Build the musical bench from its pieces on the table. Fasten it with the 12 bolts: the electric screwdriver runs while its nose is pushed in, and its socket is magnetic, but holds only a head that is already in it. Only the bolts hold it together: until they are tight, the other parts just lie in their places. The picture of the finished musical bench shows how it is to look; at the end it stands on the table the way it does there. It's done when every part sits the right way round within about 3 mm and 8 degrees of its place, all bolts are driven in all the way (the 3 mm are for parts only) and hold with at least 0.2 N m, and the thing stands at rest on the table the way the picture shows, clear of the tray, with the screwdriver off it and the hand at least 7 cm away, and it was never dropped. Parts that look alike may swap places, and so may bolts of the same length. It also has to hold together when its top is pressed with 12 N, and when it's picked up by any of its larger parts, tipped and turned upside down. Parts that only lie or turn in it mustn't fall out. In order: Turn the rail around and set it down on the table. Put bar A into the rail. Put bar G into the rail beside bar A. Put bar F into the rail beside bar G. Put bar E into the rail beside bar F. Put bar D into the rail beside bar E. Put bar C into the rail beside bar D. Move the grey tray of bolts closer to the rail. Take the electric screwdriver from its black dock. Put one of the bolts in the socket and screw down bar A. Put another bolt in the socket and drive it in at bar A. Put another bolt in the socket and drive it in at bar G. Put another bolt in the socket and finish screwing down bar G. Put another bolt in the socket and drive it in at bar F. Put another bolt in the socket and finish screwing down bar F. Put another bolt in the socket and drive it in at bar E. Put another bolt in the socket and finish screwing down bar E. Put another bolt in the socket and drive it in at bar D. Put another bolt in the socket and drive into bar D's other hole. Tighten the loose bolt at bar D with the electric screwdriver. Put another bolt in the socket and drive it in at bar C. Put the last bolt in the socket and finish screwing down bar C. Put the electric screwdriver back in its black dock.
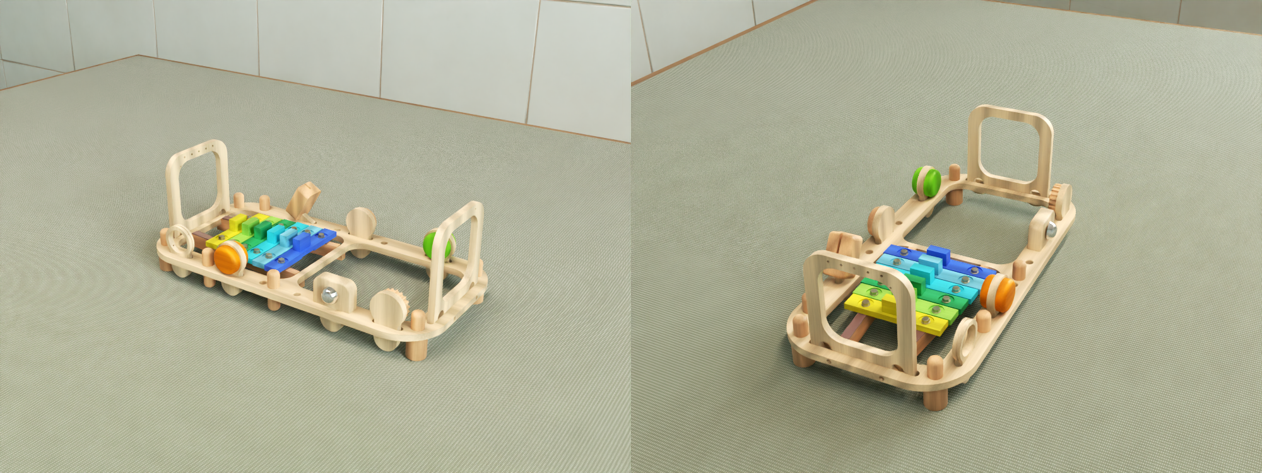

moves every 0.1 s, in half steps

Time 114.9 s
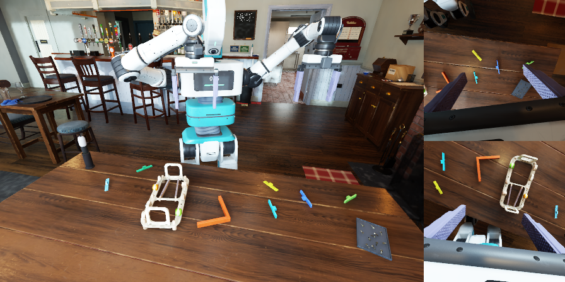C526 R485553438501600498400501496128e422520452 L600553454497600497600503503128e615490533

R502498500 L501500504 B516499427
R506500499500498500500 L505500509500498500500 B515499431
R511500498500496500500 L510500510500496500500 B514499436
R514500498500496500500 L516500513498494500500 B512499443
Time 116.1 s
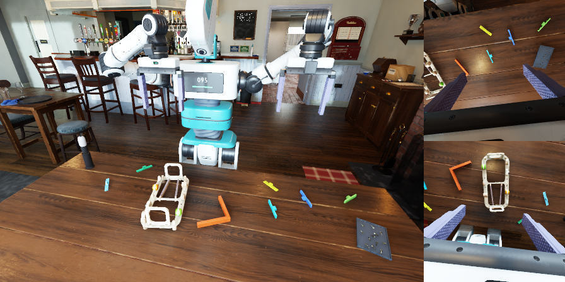C526 R460553433500600499402501519128e401519470 L576554422496600497598503480128e612495488

R515498496 L514498513
L503500505
hold
hold
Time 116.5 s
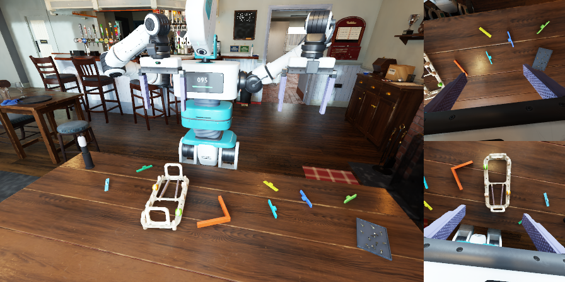C526 R461553432500600499402501518128e403518469 L577553423497600498598503481128e613496490

hold
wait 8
R502500500
R508502503503502496500
R513506508503506492500
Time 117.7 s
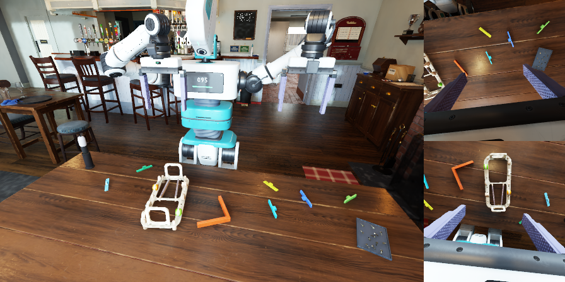C526 R461553433502600499402502518128e403518469 L577553423497600498598503481128e613496490

R518510511506510489500e494504501
R526510515508512487500
R533510520511514484500e494508501
R538510525516518480500
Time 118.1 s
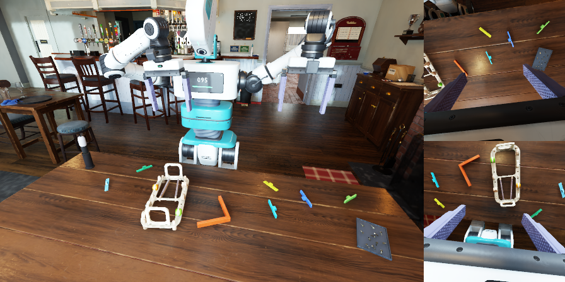C526 R467555436512599505404510528128e401520469 L577554423497600498598503481128e613496490

R544508530520522479500e489512502
R549506533523526476500
R554502538527530474500e483516503
R558494543535532474500
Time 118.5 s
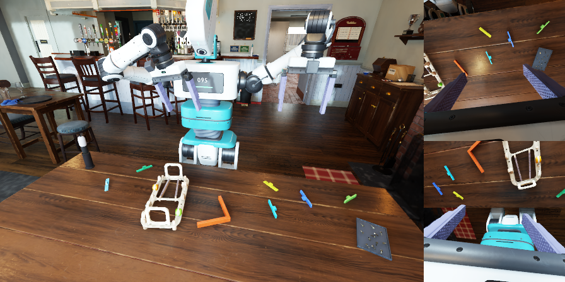C526 R478556443531593517415520549128e399523470 L577553423497600498598503481128e613496490

R559486545541536473500e483520505
R561478547547540474500
R561466547553542475500e481522507
R560454543561542474500e478522508
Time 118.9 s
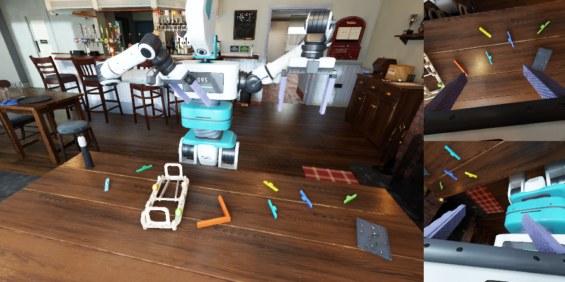C526 R491551453556575534438511578128e395528471 L577553423497600498598503481128e613496490

R557442536571544476500
R552434527581546480500e478528510
R546424514589546481500
R538416501596542484500e478530512
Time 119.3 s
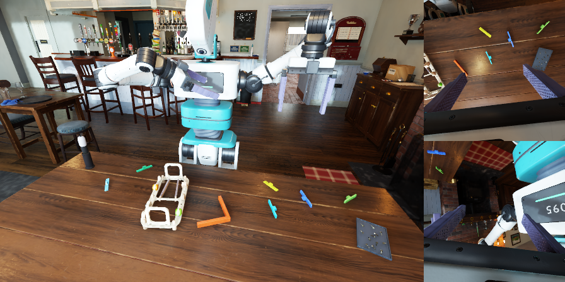C526 R502537459580539545467466588128e390534473 L577554423497600498598503481128e613496490

R527414484604538486500
R516418464612536487500
R508426444620532488500e475528518
R497436426624528487500 Le498504500
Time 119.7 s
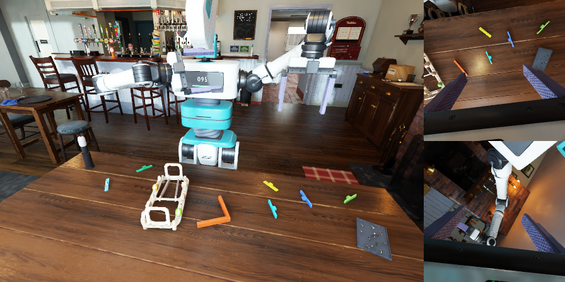C526 R506520453594494534481410539128e386540476 L577553423497600498598503481128e613495490

R488452408630524486500
R481472389637520485500
R477490376639518482500
R478510372634518479500
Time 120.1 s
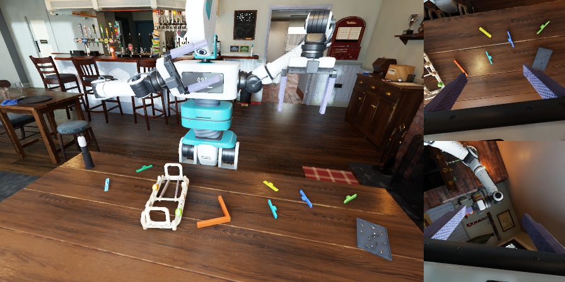C526 R503513430594466495469422445128e382546480 L577553423497600498598503481128e613496490

R481528379623518479500
R486542396611518481500
R490556415602518485500
R495570436597516489500
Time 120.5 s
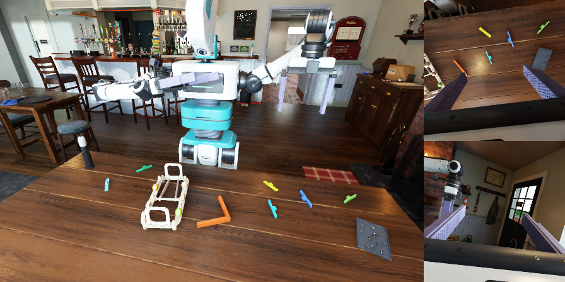C526 R499521407585476454452497412128e382549480 L577553423497600498598503481128e613496490

R496586455595514490500
R497600473595514492500
R496614489596516494500
R490624498596520496500
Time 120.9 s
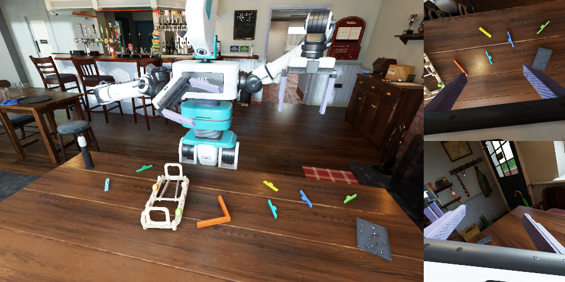C526 R499542400579511439446560441128e384551479 L577553423497600498598503481128e613496490

R480634501595526500500
R467636502593532504500
R457628505586540505500
R450618508578544507500e517488485
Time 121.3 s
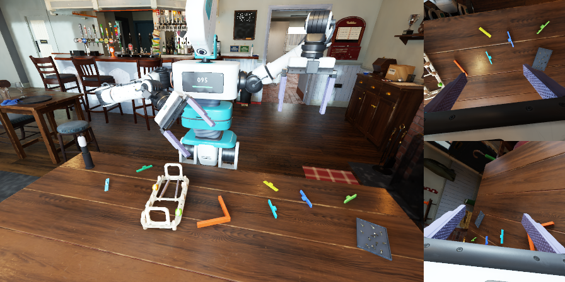C526 R492571400564554445440579508128e387552476 L577553423497600498598503481128e613496490

R445606515569546510500
R442592520563548511500
R441580524556548514500
R442568528550548515500
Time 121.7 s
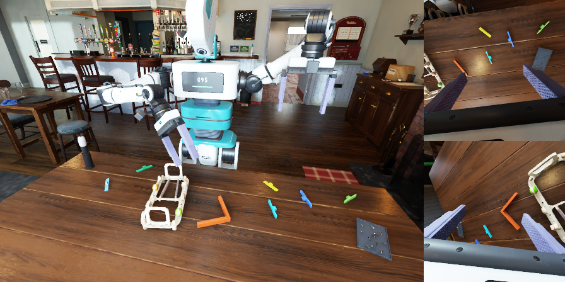C526 R479593403541582461449556565128e391550473 L577553423497600498598503481128e613496490

R444556533544546516500
R445546533540544517500
R449536534536540516500
R456528533530536515500
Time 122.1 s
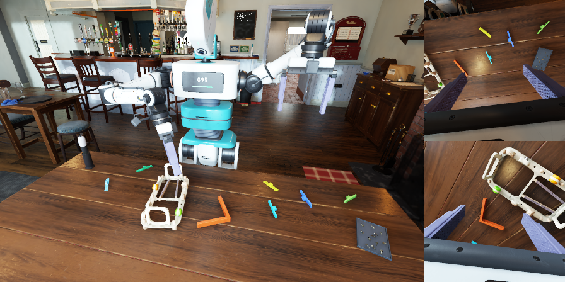C526 R467604411520596479471526592128e394548470 L577553423497600498598503481128e613496490

R458522529524534516500
R463516526522530516500
R470510523518524513500
R474508520514520513500
